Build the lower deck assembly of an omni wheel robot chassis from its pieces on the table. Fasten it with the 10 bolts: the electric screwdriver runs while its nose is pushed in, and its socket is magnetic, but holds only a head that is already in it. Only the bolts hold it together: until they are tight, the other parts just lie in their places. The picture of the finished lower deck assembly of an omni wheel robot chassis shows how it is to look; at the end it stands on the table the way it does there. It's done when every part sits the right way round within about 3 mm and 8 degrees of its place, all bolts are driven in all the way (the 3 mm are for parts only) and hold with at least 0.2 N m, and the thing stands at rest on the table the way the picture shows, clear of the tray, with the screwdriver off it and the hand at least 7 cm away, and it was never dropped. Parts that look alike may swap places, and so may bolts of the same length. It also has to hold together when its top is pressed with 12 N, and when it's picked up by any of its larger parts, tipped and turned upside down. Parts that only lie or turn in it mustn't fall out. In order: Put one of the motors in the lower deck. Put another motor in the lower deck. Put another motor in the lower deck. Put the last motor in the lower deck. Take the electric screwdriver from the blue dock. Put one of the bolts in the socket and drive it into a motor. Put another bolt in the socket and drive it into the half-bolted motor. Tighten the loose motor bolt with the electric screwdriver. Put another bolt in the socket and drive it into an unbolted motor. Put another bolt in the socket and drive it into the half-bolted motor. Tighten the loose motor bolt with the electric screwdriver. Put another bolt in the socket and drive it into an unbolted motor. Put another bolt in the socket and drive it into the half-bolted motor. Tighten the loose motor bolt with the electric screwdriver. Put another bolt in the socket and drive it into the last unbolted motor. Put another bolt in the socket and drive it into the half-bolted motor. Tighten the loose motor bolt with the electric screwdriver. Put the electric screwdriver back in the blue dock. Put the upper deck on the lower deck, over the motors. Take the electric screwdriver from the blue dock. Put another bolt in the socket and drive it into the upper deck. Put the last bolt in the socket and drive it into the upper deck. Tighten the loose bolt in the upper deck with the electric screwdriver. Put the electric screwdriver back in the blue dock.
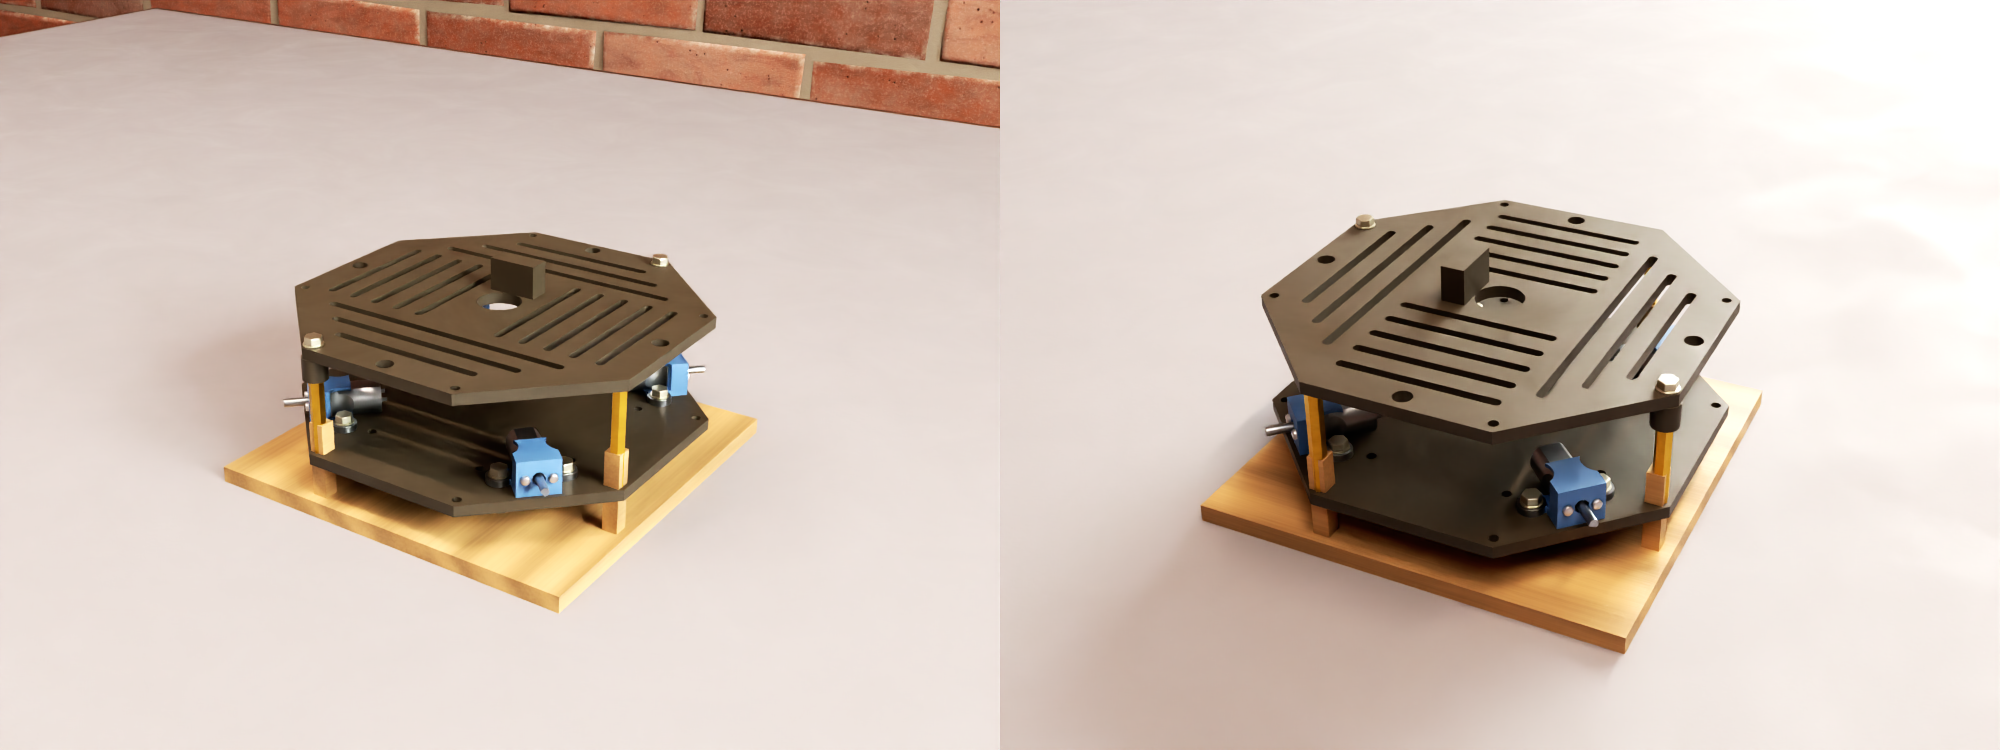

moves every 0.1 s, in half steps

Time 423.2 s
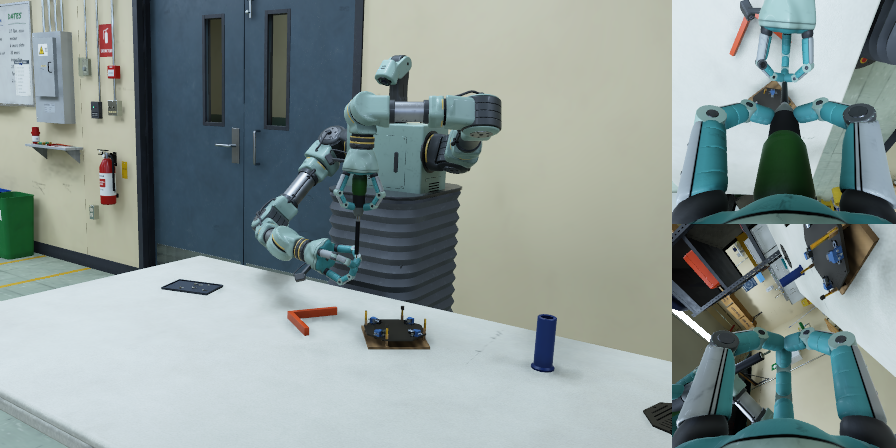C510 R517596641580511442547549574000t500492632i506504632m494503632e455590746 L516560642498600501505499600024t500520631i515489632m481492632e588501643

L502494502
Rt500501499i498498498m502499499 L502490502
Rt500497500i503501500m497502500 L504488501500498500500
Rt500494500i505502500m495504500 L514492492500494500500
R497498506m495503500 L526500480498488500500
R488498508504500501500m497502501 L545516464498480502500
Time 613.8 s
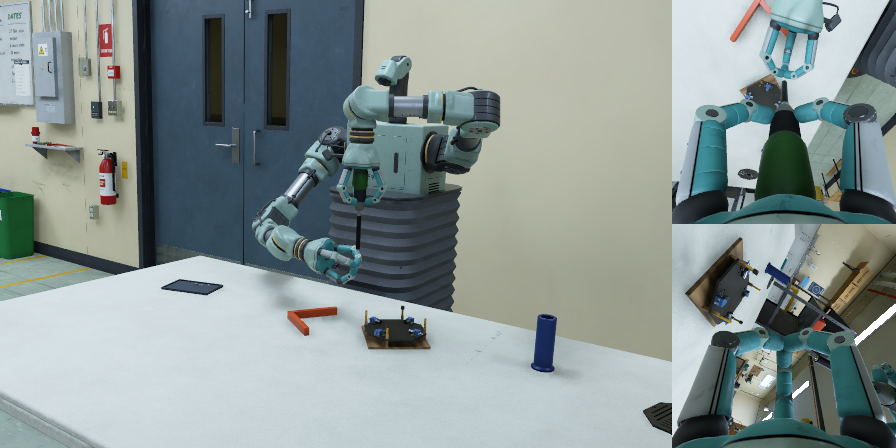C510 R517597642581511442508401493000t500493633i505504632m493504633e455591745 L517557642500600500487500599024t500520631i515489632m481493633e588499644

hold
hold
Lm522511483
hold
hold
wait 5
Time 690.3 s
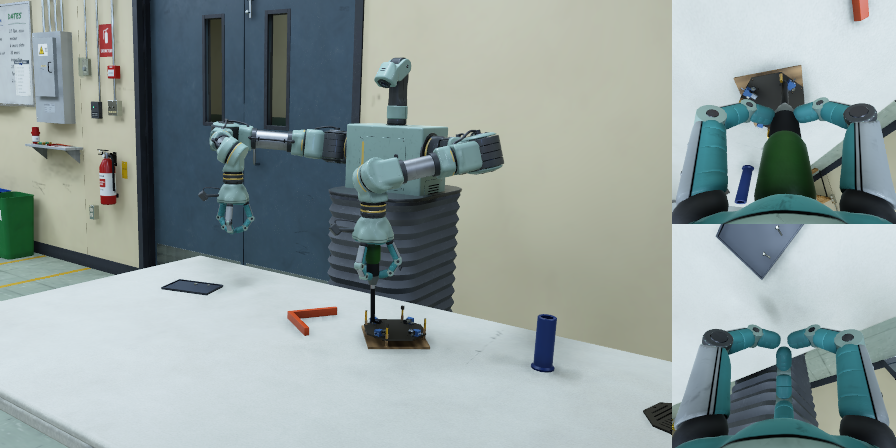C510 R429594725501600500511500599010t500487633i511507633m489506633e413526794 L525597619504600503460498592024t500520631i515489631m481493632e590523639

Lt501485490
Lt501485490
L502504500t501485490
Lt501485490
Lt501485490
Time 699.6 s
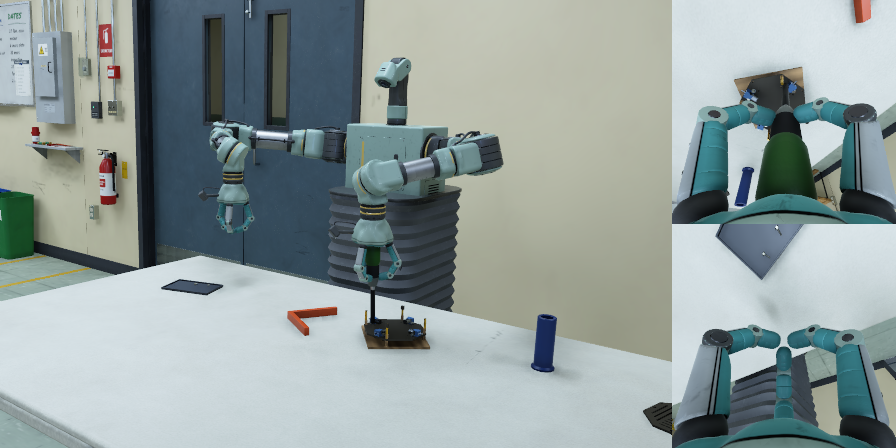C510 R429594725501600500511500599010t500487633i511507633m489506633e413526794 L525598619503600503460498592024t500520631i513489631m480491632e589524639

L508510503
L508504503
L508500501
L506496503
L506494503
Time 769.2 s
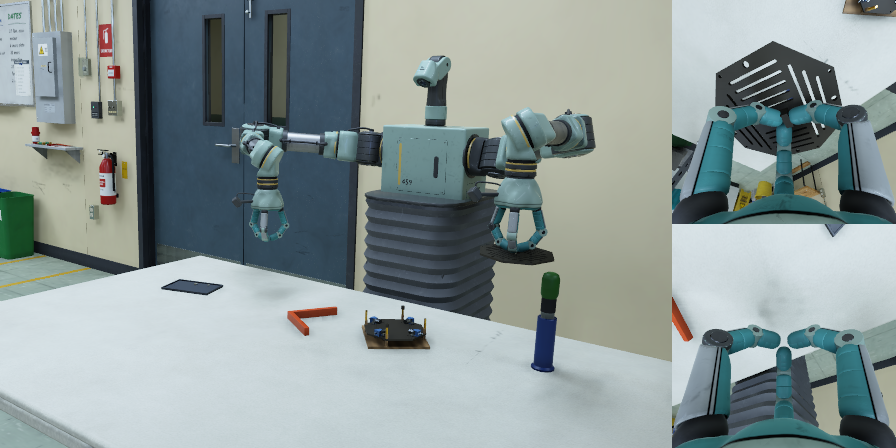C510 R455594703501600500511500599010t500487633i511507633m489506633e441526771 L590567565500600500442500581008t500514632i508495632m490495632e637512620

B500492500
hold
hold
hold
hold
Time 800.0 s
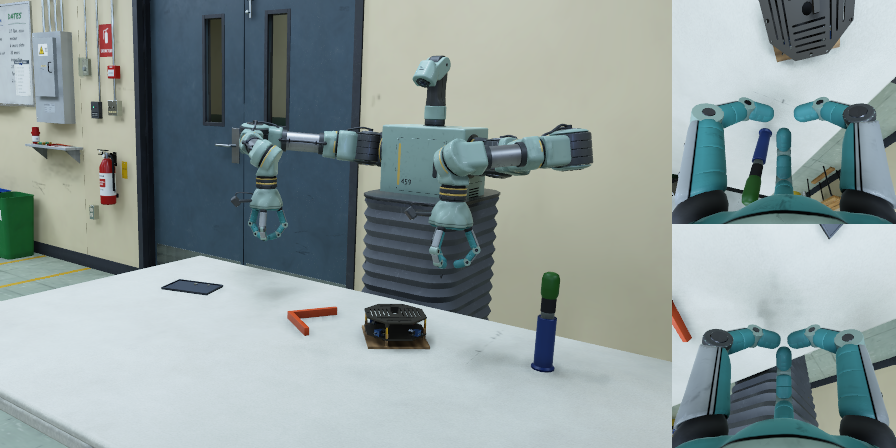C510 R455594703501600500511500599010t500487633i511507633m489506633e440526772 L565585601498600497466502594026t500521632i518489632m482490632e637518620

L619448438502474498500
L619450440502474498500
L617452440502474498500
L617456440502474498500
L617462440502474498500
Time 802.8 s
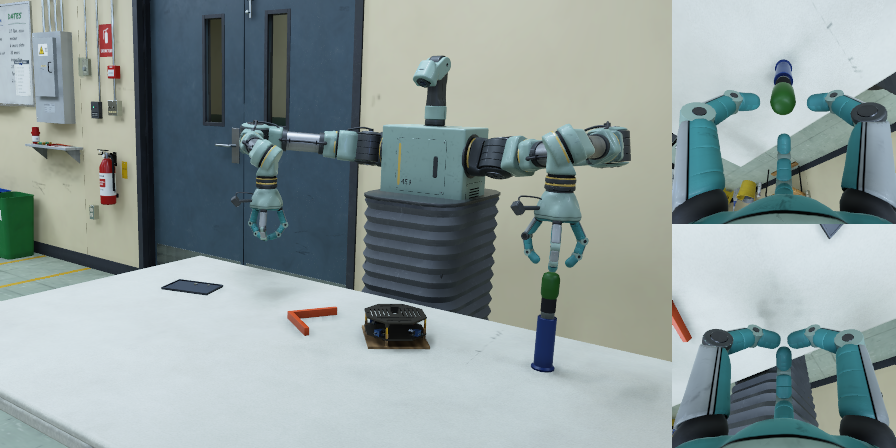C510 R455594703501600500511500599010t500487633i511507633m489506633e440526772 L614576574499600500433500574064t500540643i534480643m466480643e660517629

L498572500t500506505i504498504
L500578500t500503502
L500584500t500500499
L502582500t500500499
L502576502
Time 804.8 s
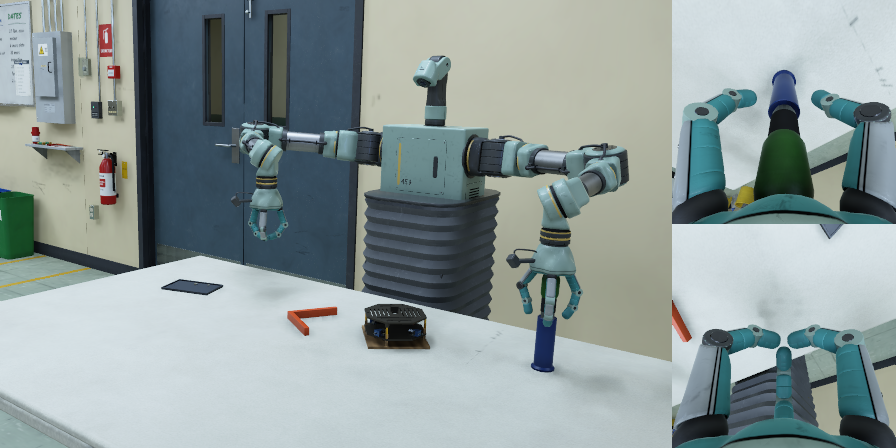C510 R455594703501600500511500599010t500487633i511507633m489506633e440526772 L614602574499600500433500574070t500543645i537479646m463479645e660529627

Lt500497496i497501496m503502496
Lt500495494i496502494m505503494
Lt500495494i496502494m504502494
L502500502t500495494i496502494m504502494
Li496502494m504502494
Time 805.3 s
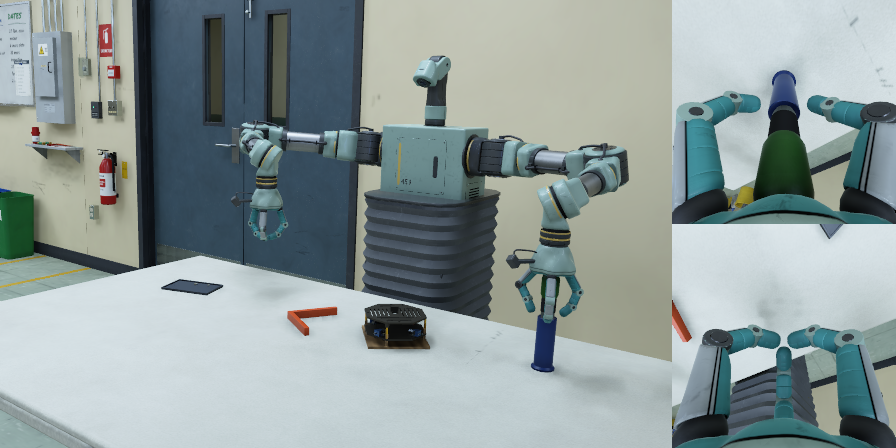C510 R455594703501600500511500599010t500487633i511507633m489506633e440526772 L614602574499600500433500574056t500536637i531482638m469482637e659529627

Li496502494m504502494
Lt500499498i496503496m504502496
Lt500498498i496503498m504502499
Lt500497497i496503499m504502500
Lt500496498i495503500m504503500
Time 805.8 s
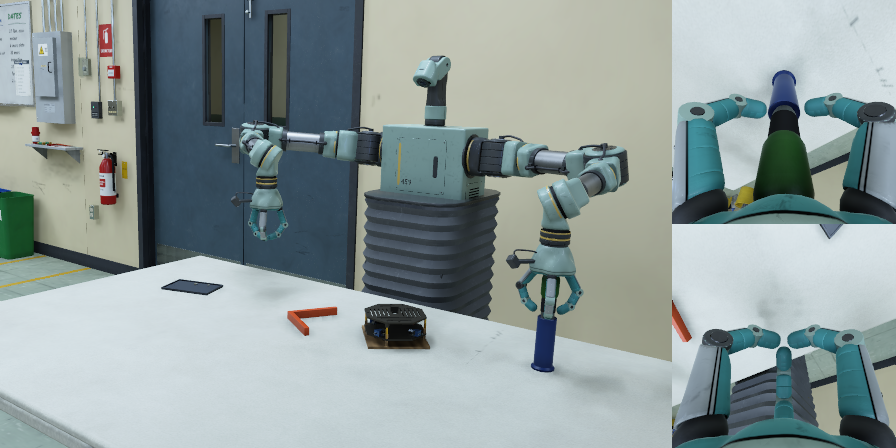C510 R455594703501600500511500599010t500487633i511507633m489506633e440526772 L614602574499600500433500574044t500532633i525486633m475485633e659529627

Lt500496499i495503500m505503500
Li495502500m505503500
Lt500497500i495503500m505503500
Lt500496500i495503500m505503500
Lt500494500i496503500m505503500
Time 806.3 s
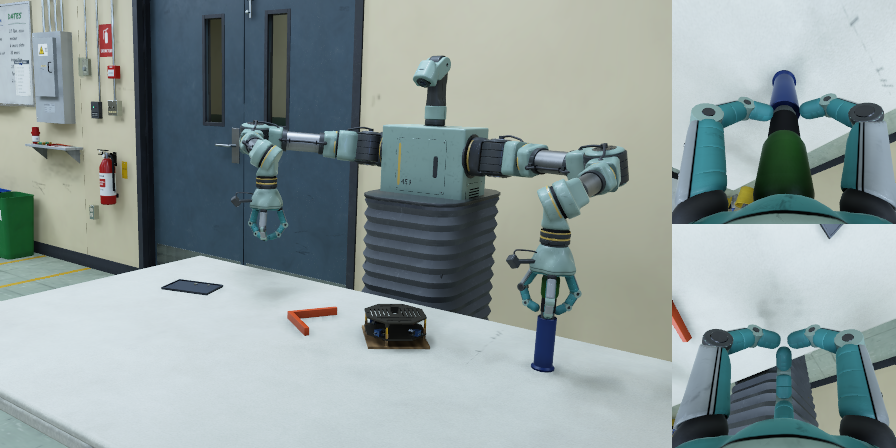C510 R455594703501600500511500599010t500487633i511507633m489506633e440526772 L614602574499600500433500574031t500527633i519489633m481489633e659529627

Lt500495500i500500499m500500499
Lt500495500i500500499
L499500504t500495500
Lt500498500
Lt500495496i490505494m510506494
Lt500488491i481511486m520511486
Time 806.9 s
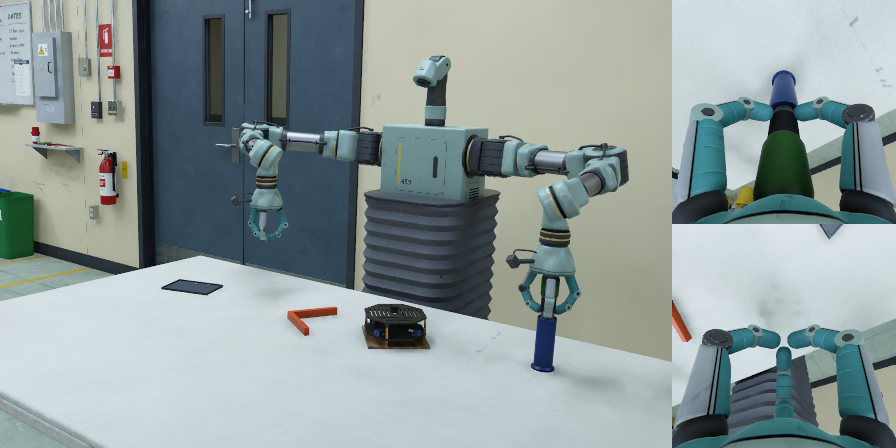C510 R455594703501600500511500599010t500487633i511507633m489506633e440526772 L614602574499600500433500574027t500521633i518489633m481489632e659529627

Lt500482486i475515478m525515478
Lt500483488i476514480m524514480
Li476513480
Lm524513481
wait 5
L500496502
L500494502
L500484502i476512481
L500472502m524512481
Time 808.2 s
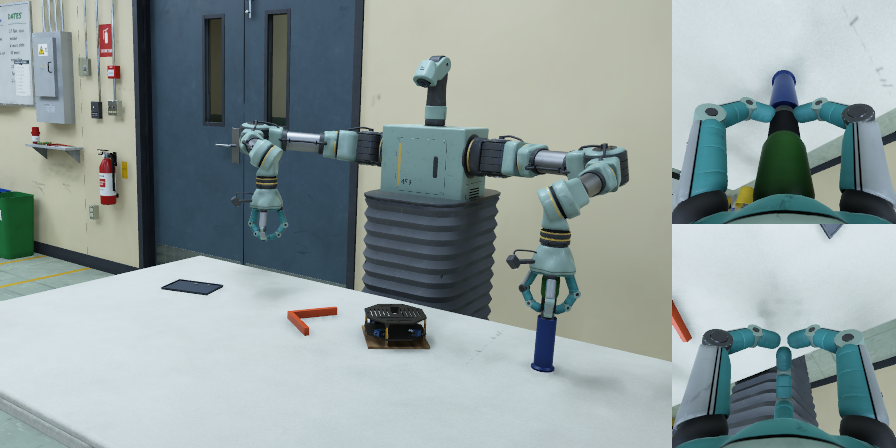C510 R455594703501600500511500599010t500487633i511507633m489506633e440526772 L614601574499600500433500574024t500520632i517491632m482490632e659529627

L499454504
L499436504t500484489i477512481m523512481
L499418504
L499406504t500485489
L501398506
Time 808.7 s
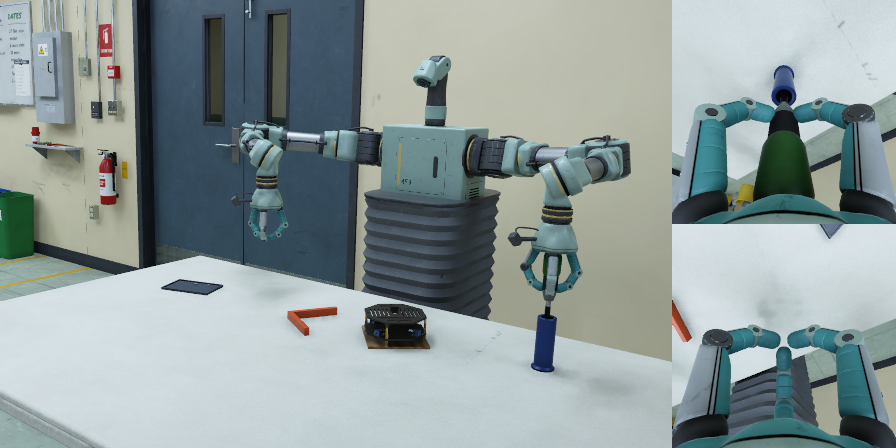C510 R455594703501600500511500599010t500487633i511507633m489506633e440526772 L614588574499600500433500574024t500520632i517491632m482490632e660524628

L501394506
L499398506
L497406506
L497426504
L500446502
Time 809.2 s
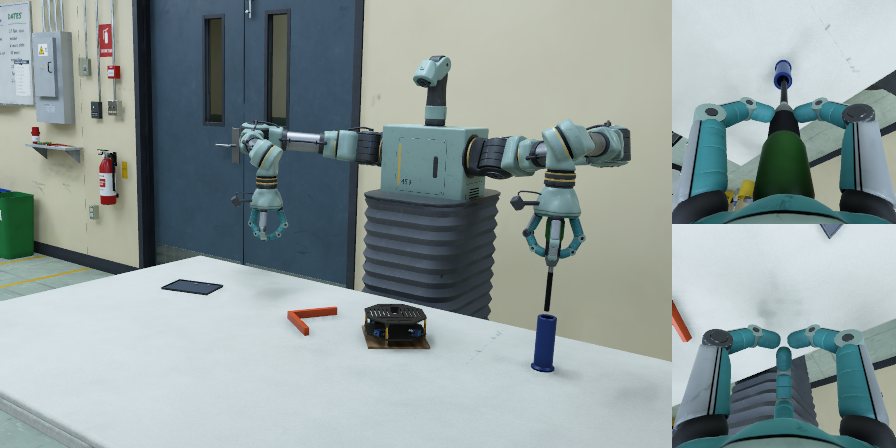C510 R455594703501600500511500599010t500487633i511507633m489506633e440526772 L614571574499600500433500574024t500520632i517491632m482490632e660517629

L500466500
hold
hold
L501494504
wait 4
Li477511481
hold
hold
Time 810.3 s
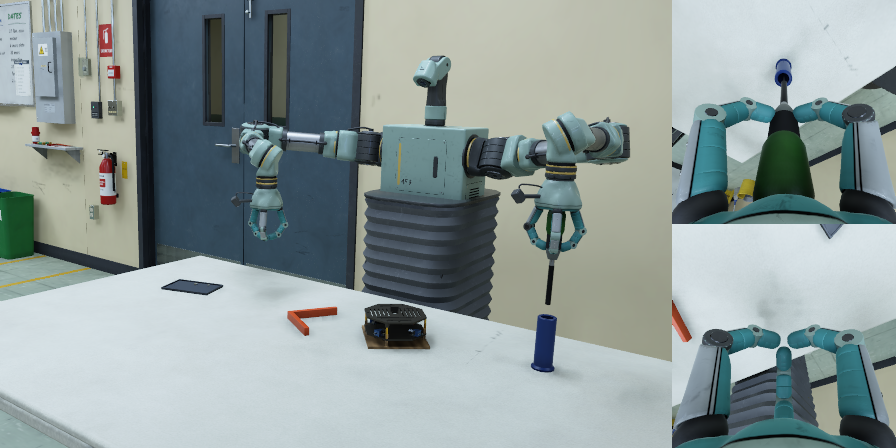C510 R455594703501600500511500599010t500487633i511507633m489506633e440526772 L614568574499600500433500574024t500520632i517490632m482490632e660515629

hold
Lm523511481
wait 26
Lt500485490m524511482
hold
hold
hold
hold
hold
hold
Lm523510482
hold
hold
Li477511481
Lm523511482
hold
hold
hold
hold
hold
hold
hold
hold
Li477510481
hold
hold
hold
hold
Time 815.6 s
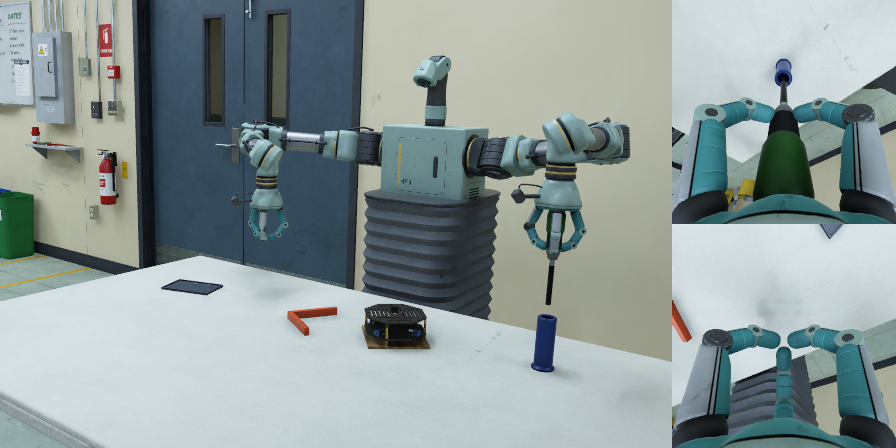C510 R455594703501600500511500599010t500487633i511507633m489506633e440526772 L614568574499600500433500574024t500519632i517490632m483490632e660515629

hold
hold
hold
Lt500486490
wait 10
Lm524510481
hold
hold
Li476511481
hold
hold
hold
R497498504500502500500
R491502504500508500500
R479506506502516500500
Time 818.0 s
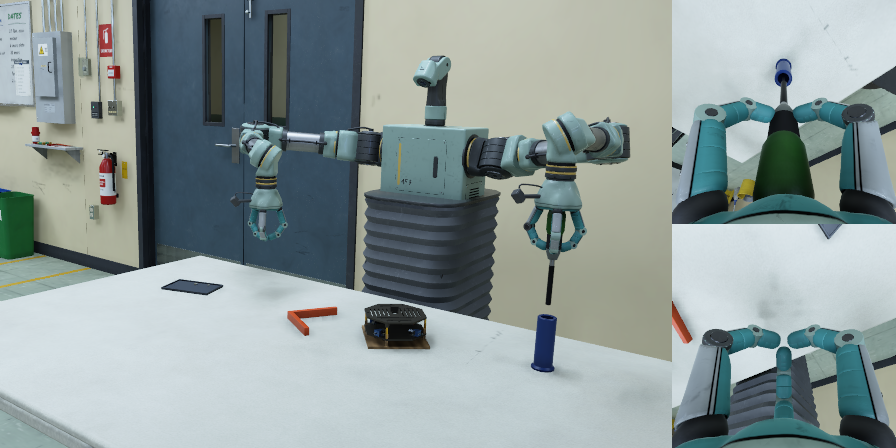C510 R455594703501600500513500599010t500487633i511507633m489506633e440526772 L614568574499600500433500574024t500519632i517490632m483490632e660515629

R458514509502532498500
R435522513504548499500
R412530516506566499500
R397536520508578499500
R388540522508586501500 Li476510481
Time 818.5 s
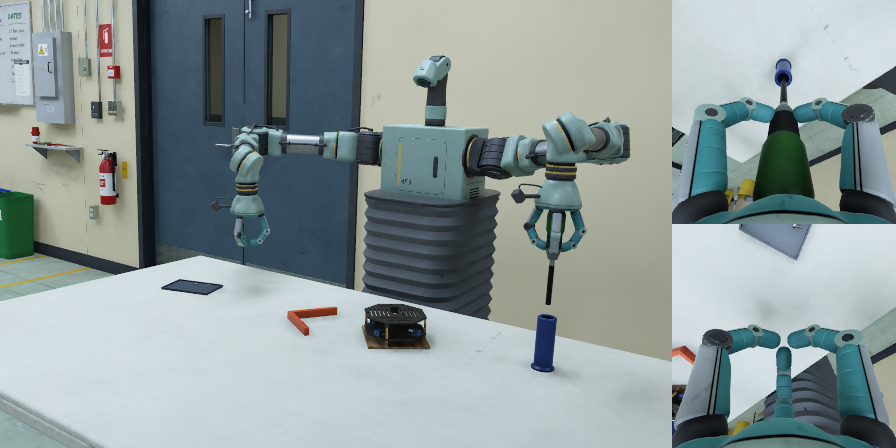C510 R440600706502600504549495587010t500487633i511507633m489506633e439529774 L614568574499600500433500574024t500519632i517490632m483490632e660515629

R386542526508590501500
R386540526509590504500
R384540526509590504500
R384540524511588504500
R388540522511584506500
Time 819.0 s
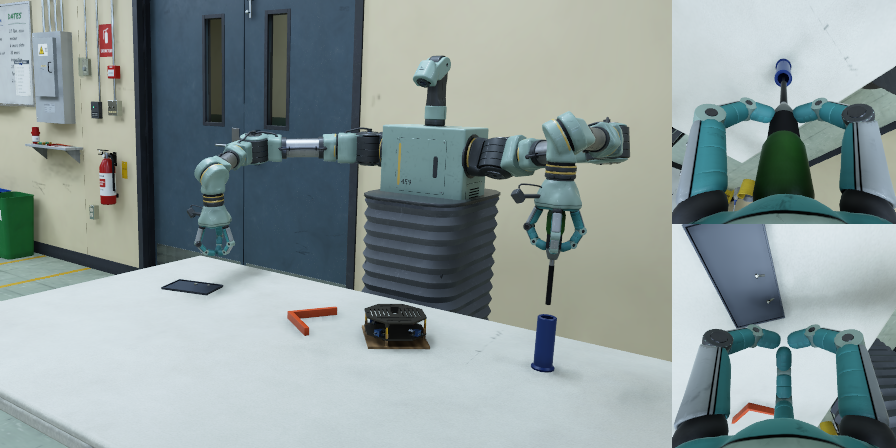C510 R417608710505599509590492542010t500487633i511507633m489506633e439534771 L614568574499600500433500574024t500519632i517490632m483490632e660515629

R403538519509574506500
R424532517509562506500
R449524513505542505500
R470518509503526505500
hold
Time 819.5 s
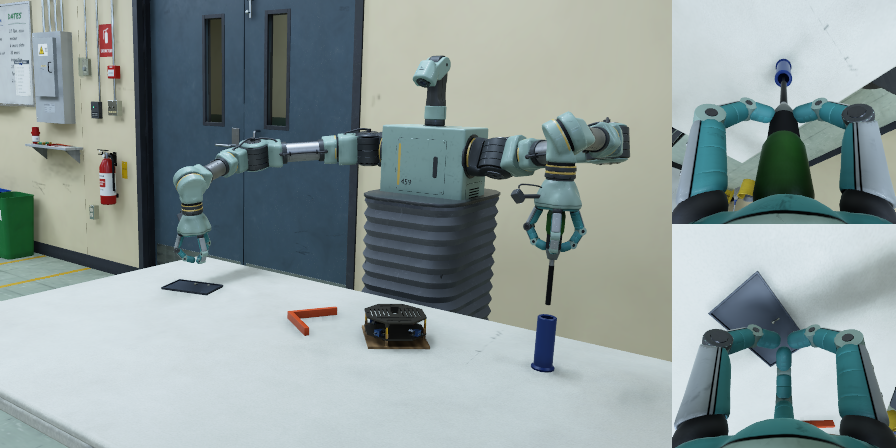C510 R404614713506599512599493509010t500487633i511507633m489506633e440538763 L614568574499600500433500574024t500519632i517490632m483490632e660515629

hold
hold
R502498502500500500500
hold
hold
hold
hold
hold
hold
Lt500486491
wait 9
R502502500
R502506500
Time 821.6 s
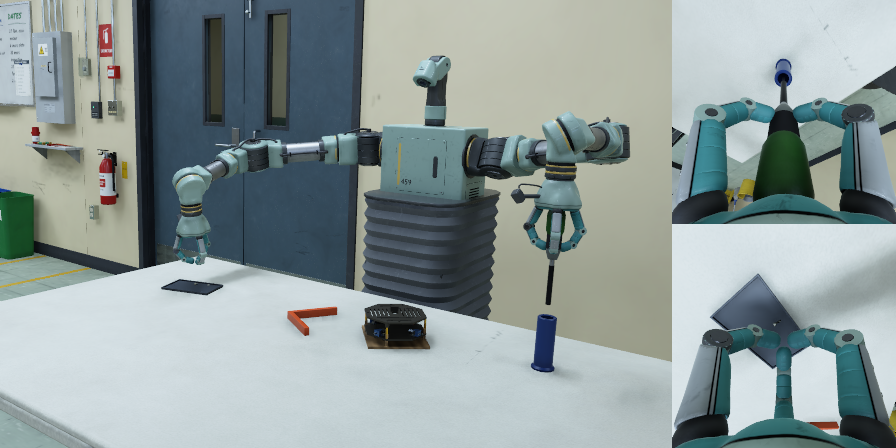C510 R403615713506599512600493507010t500487633i511507633m489506633e440539763 L614568574499600500433500574024t500519632i517490632m483490632e660515629

R502518500500502500500
R502532500500504500500
R504546503
R504556503500506500500
R503556505
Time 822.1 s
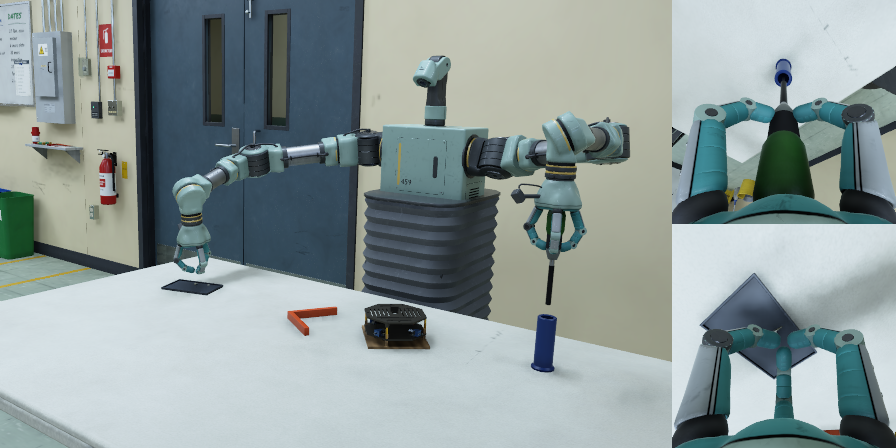C510 R404623712506599512600493505010t500487633i511507633m489506633e441543761 L614568574499600500433500574024t500519632i517490632m483490632e660515629

R501550504500504500500 Lt500487491
R502540502
R502530502
R502520502
R502512502
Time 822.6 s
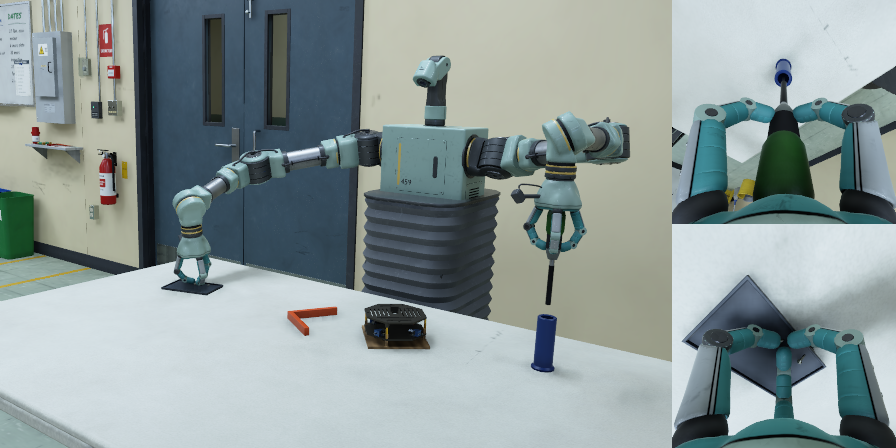C510 R404630713506599512600493504010t500487633i511507633m489506633e442548759 L614568574499600500433500574024t500519632i517490632m483490632e660515629

R500506502
hold
hold
hold
Ri501500500
hold
hold
hold
Ri501500501m499501500
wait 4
Rt500504500i497498501m503498500 L499494504
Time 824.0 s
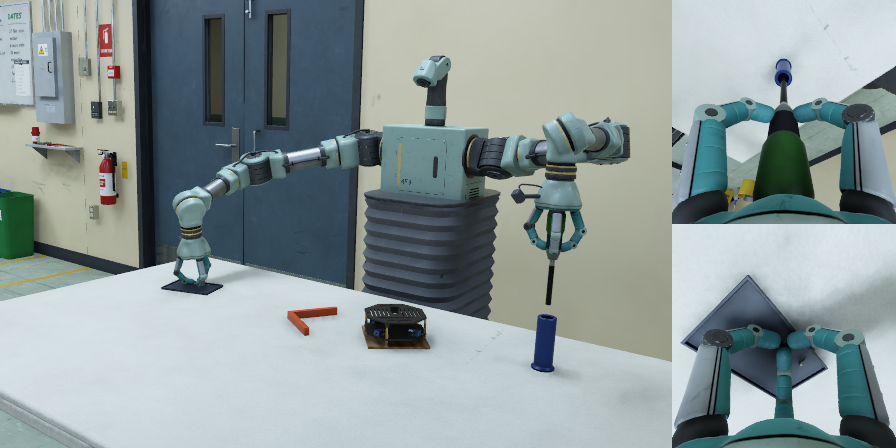C510 R404631712506599512600493504010t500487632i511507632m488507632e442548758 L614568574499600500433500574024t500519632i517490632m483490632e660515629

Rt500505500m504497500 L492494509i476510480
Ri496498500 L481492517500504500500
Rt500505500i496497500m504497500 L462490532500510500500
Rt500505500i496497500m504498500 L441488546500514500500
Rt500499500i496498500m502499500 L420486563500520500500
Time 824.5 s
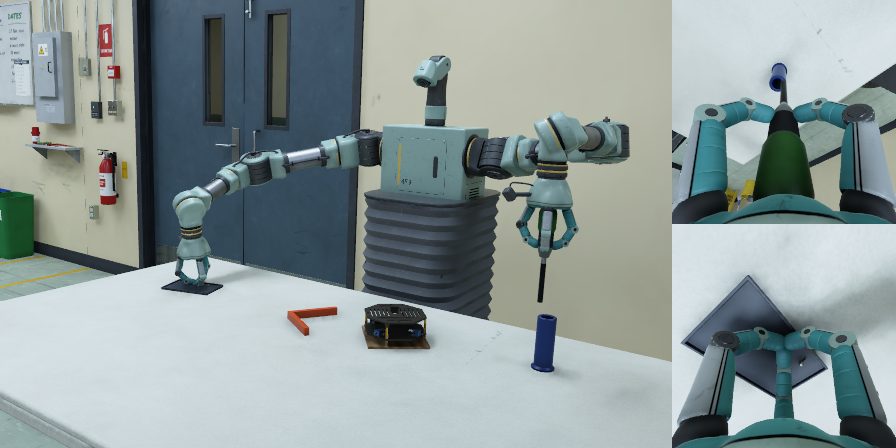C510 R404631712506599512600493504000t500493633i507504634m493504633e442548758 L609568578499600500436500577024t500519632i517490632m483490632e659515629

Rt500501498i497498497m502498497 L401482574500524500500
Rt500503497i496497495m505497496 L392480580500526500500
Rm504498496 L390480582500528500500
Ri495497496m505497497 L390482582500528502500
L394484582500528502500
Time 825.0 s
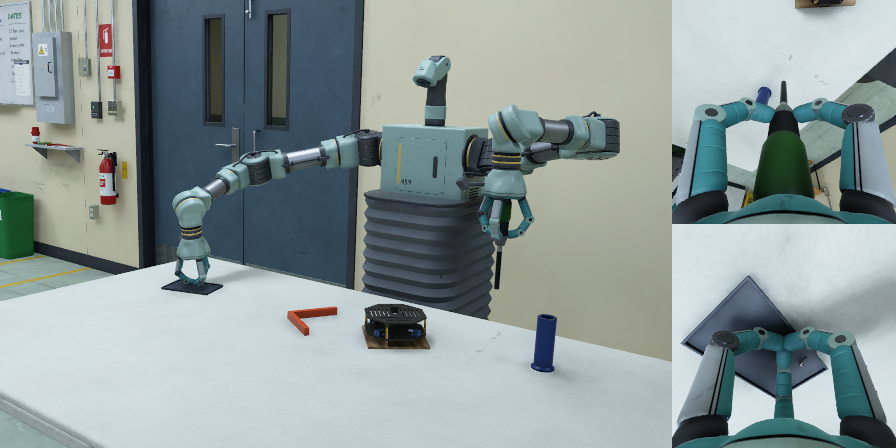C510 R403631712506599512600493504000t500492632i506504633m493504632e442548758 L588565592500600500450500587024t500519632i517490632m483490632e651512626

L394482582500528502500
R502494502 L391482584500528500500
R504486503 L390482582500528500500
R504476503 L390482582502528500500
R504460503 L390482582502528502500
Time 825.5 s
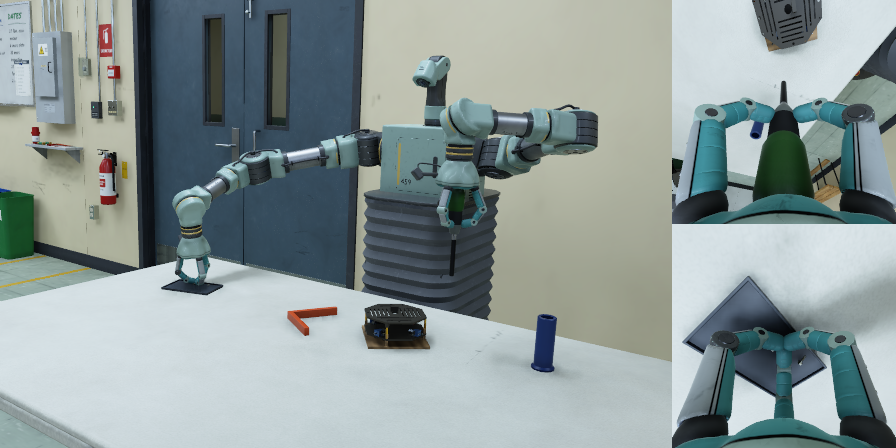C510 R404630713506599512600493504000t500492632i506504633m493504632e442548759 L567563608500600500468500595024t500519632i517490632m483490632e636508622

R506446501498500500500 L392482582502528502500
R516438493495496495500 L390482582500528502500
R529438485492490490500 L390484580500528500500
R554446469485482483500 L390484580500528500500
R577456457478474476500 L392484580500528500500
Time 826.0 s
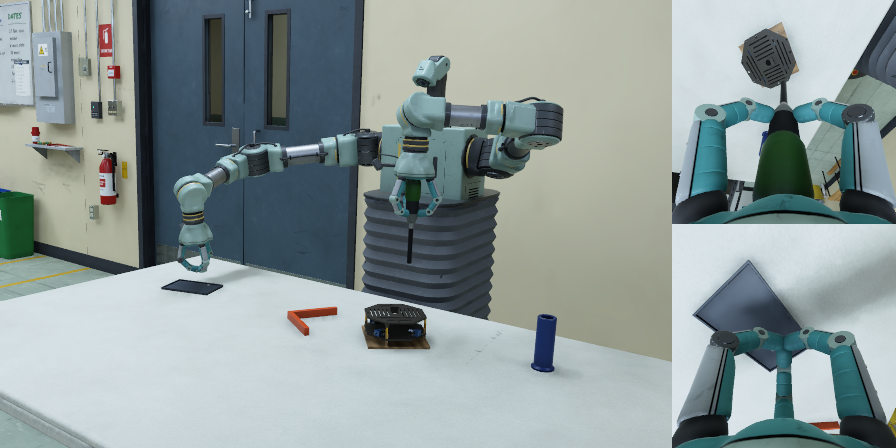C510 R407620710510599508599489508000t500492632i506504633m493504632e441542763 L544560624500600500486500599024t500519632i517490632m483490632e616505621

R597464447471468470500 L394484580500528502500
R609470438467464468500 L396484579500526502500
R615472436463462467500 L405486574502524502500
R616472432461462467500 L417486566502522502500
R614472429459464468500 L436490551500518502500
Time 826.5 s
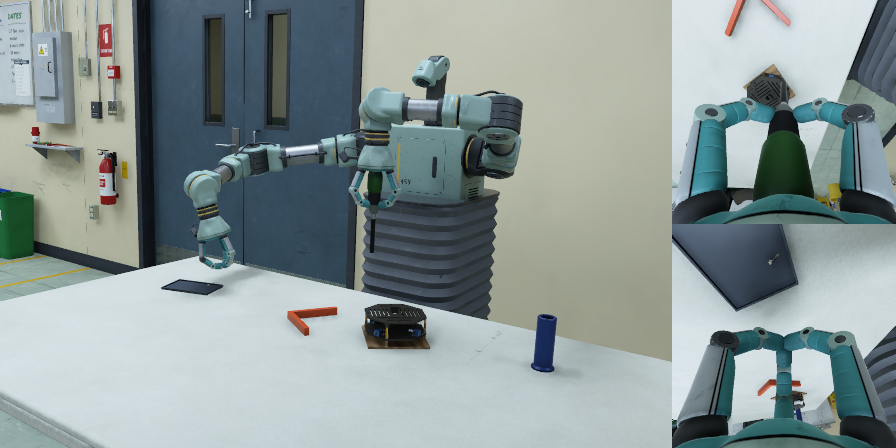C510 R428614698530595492590474535000t500492632i506504633m493504632e440543766 L524558639499600500504500600024t500519632i517490632m483490632e594502626

R615474427457464470500 L457492535500512502500
R614476429454466471500 L478494520
R616478430452466473500
R618478430450468475500
R619480428449470477500
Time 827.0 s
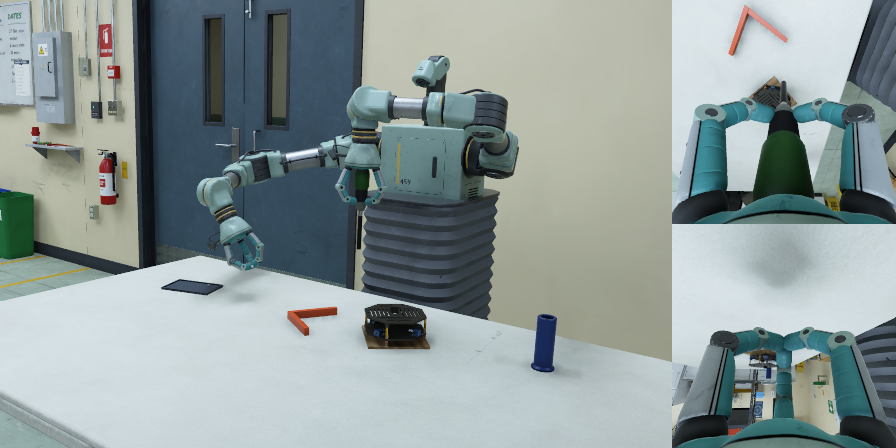C510 R451609683552582474573474563000t500492632i506504633m493504632e441549765 L518557643499600500509500600024t500519632i517490632m483490632e588501628

R618480430447472478500
R618480430445472480500
R618478430444474482500
R619476428442478483500e521558471
R619474428442480483500
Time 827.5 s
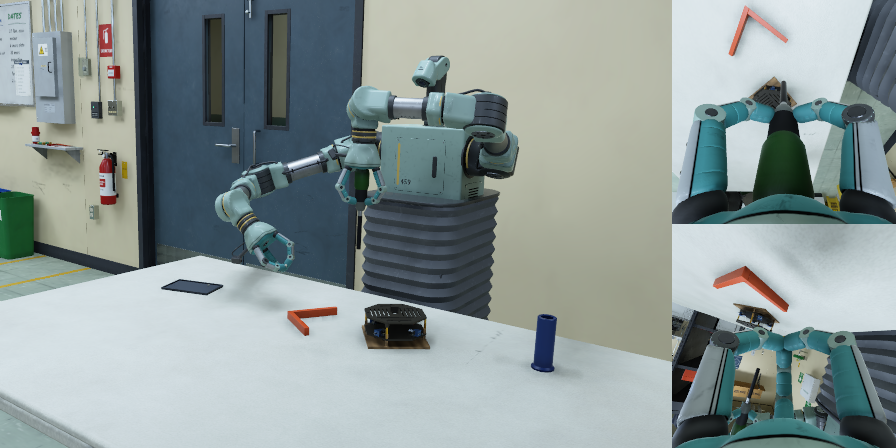C510 R472606669567563461558490581000t500492632i506504633m493504632e445560762 L518557643499600500509500600024t500519632i517490632m483490632e588501628

R619474428440482485500
R616476430440484485500
R618478430439486487500
R616480430439490489500
R616480432439492489500
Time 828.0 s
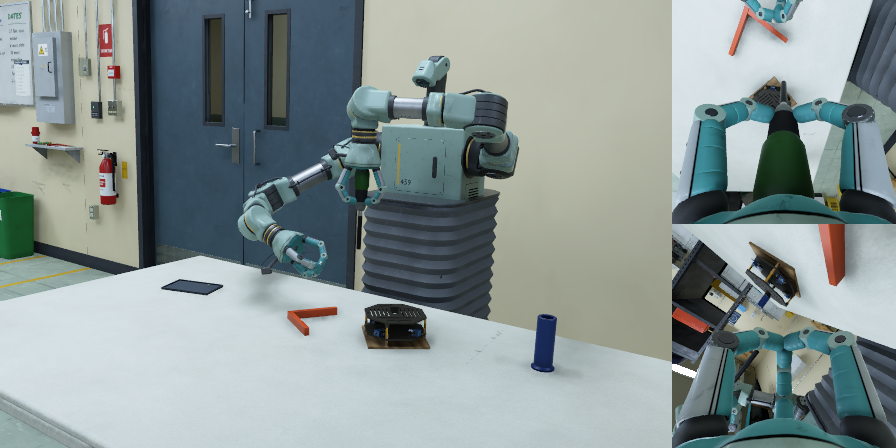C510 R497600653578535448547522585000t500492632i506504633m493504632e452574755 L518557643499600500509500600024t500519632i517490632m483490632e588501628

R607482436441496489500
R596482444447496490500
R573486458461498493500
R552488471472500495500
R529492485484500497500
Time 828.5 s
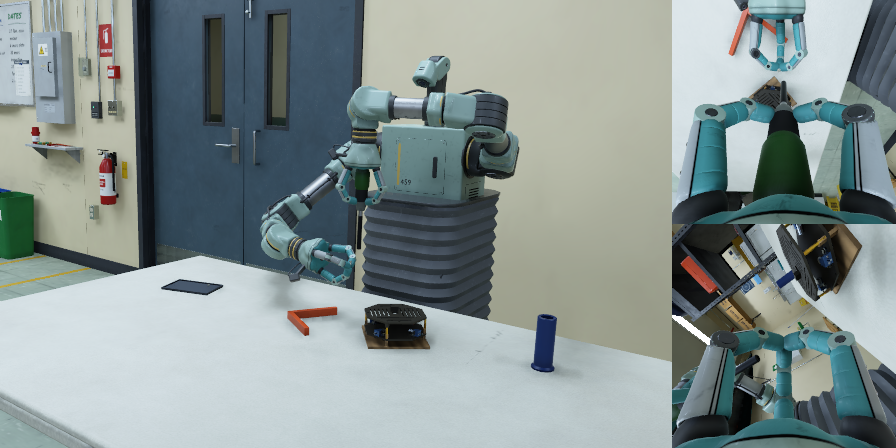C510 R514597642581512442547546575000t500492632i506504633m493504632e463588747 L518557643499600500509500600024t500519632i517490632m483490632e588501628

hold
R506496499
hold
hold
hold
hold
hold
hold
hold
hold
hold
hold
hold
Lt500487492
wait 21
L502496502500502500500
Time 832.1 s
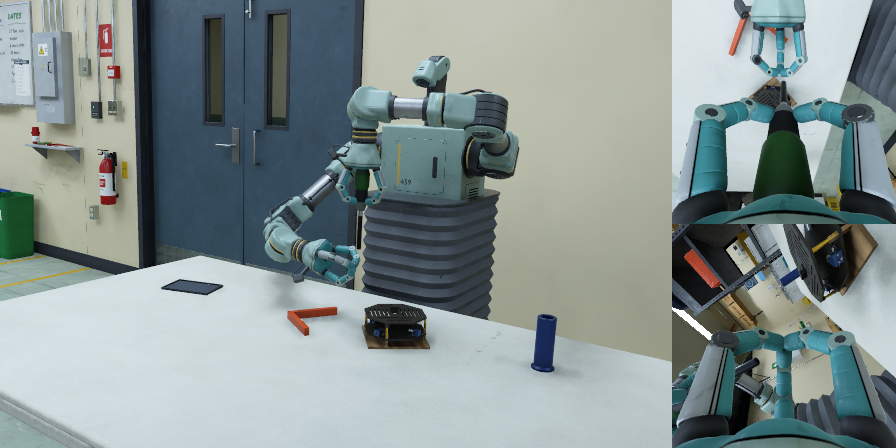C510 R516596641581510442547548574000t500492632i506504633m493504632e465589747 L518557643499600500509500600024t500519632i517490632m483490632e588501628

L500502502500510500500
L496510499500524500500
L492522499500540500500
L491532496500552500500
L491534496498548500500
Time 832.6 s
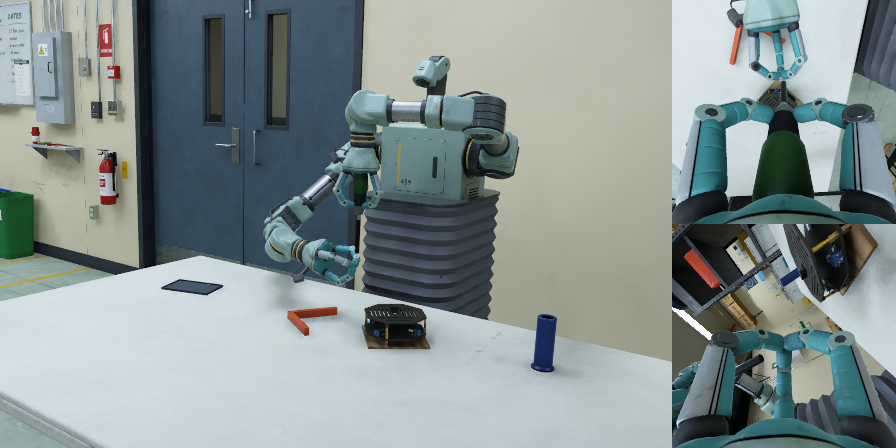C510 R516596641581510442547548574000t500492632i506504633m493504632e465589747 L517560643499600501527500596024t500519632i517490632m483490632e587503628

L494526497498534500500
L496514499
L500506500
L502502500
hold
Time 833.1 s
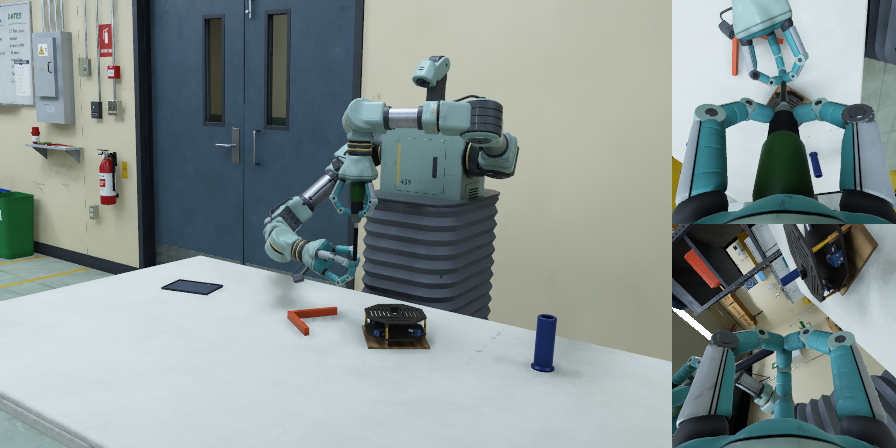C510 R516596641581510442547548574000t500492632i506504633m493504632e465589747 L516564642499600500541500591024t500519632i517490632m483490632e586504628

L504500503500496500500
L504498503500488500500
L503498505500484500500
L501498504500486500500
L501498504500500500500
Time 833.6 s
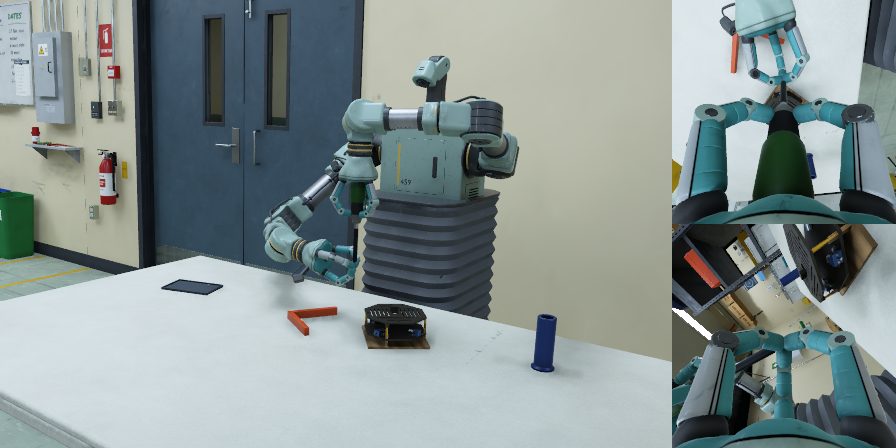C510 R516597641581510442547548574000t500492632i506504633m493504632e465589747 L516565642499600500535500594024t500519632i517490632m483490632e586505628

L500498502500518500500
L500498500500528500500m524510481
L502498498500528500500t500488492
L504498501500512502500
L504498501500494502500
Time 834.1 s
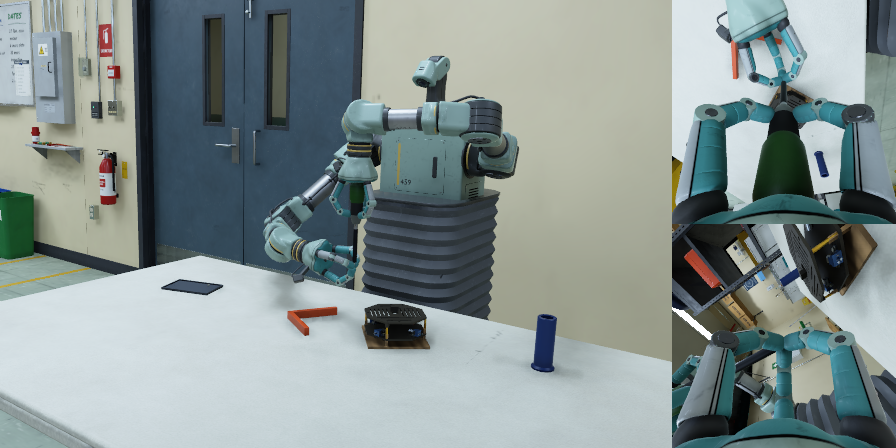C510 R516597641581510442547548574000t500492632i506504633m493504632e465589747 L515565642499600500546500589024t500519632i517490632m483490632e585504628

L504494503500486502500
L502492502
L502480502
L502466502
L502454502500500500500
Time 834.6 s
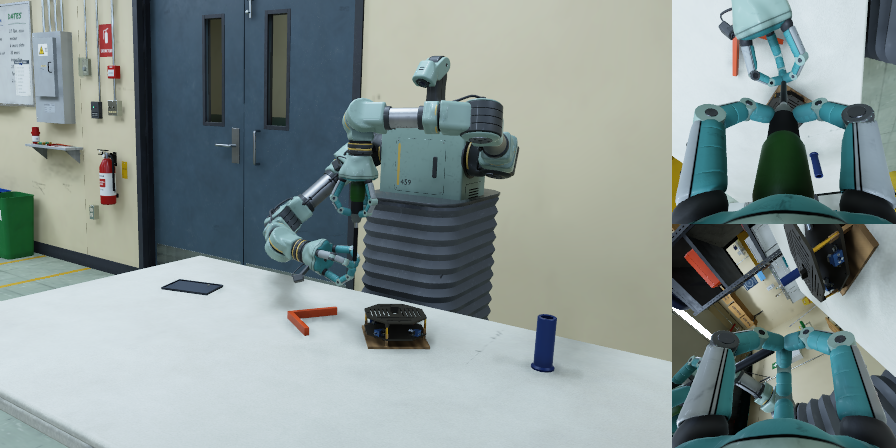C510 R516596641581509442547548574000t500492632i506504633m493504632e465589747 L516564642499600500541500591024t500519632i517490632m483490632e586504628

Rt500504498 L502450502
Rm506497496 L502460502
L502474502
Rt500504497
hold
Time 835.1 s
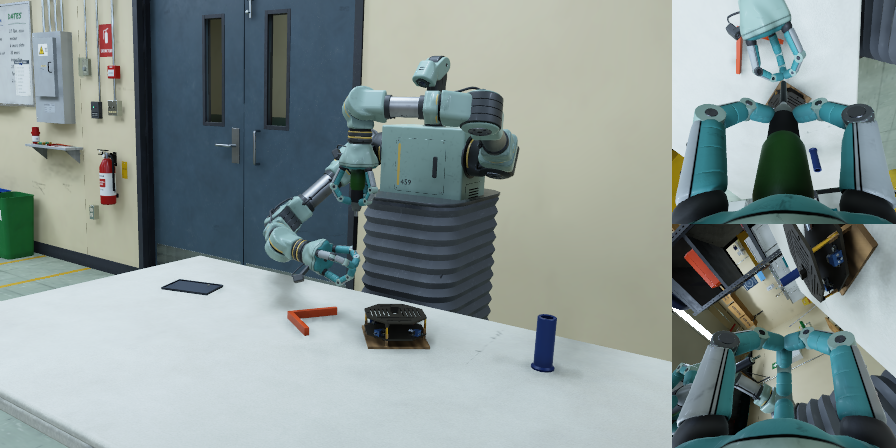C510 R516596641581510442547548574000t500493632i506504633m493504633e465589747 L515557642499600500541500591024t500519632i517490632m483490632e586499630

hold
hold
hold
hold
hold
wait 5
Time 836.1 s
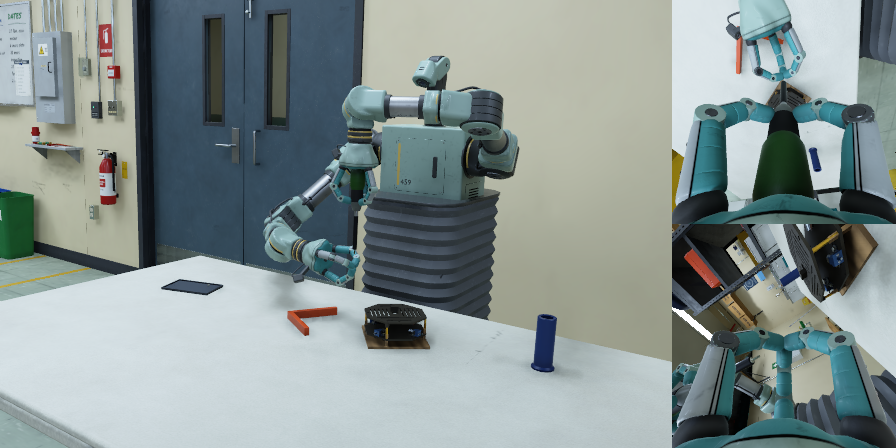C510 R516596641581510442547548574000t500493632i506504633m493504632e465589747 L515557642499600500541500591024t500519632i517490632m483490632e586499630

hold
hold
hold
hold
hold
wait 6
